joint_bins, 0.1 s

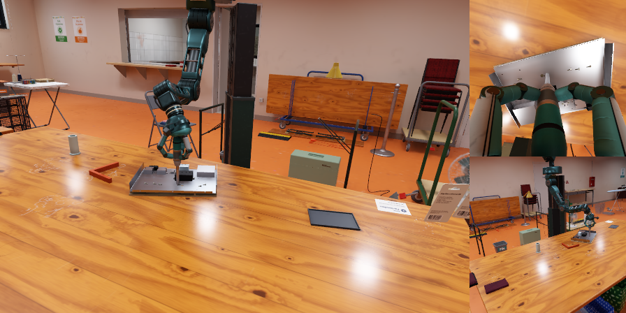R joints -69 26 77 33 -80 122, 199 472 122, 2 1 -100, 61 -79 0, 24, tips 0 -21 136, 18 11 136, -16 9 136. Torso joints 747. Base. Camera 199 1485 494, -19 -92 -34, -98 19 5

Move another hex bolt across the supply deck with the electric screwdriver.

126 127 130 125 129 129 15 128 128 128 128 128 128 128 128 128 128 128 128 128
